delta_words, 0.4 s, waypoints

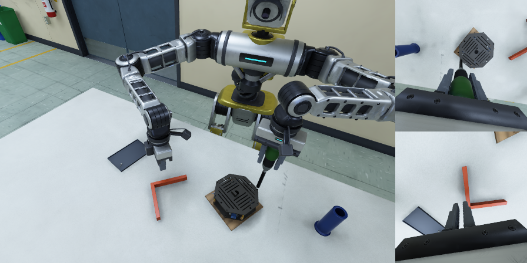R -102 572 441, -1 100 -3, 39 -2 -92, 10. L 217 450 367, -1 100 -2, -88 0 48, 36. Base. Camera 658, 3 68 73, 100 -4 0

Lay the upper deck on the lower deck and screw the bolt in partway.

R left 86 down 10 away 34 ccw 28 tipleft 1 L up 1 tipaway 0 close 10 B500500500
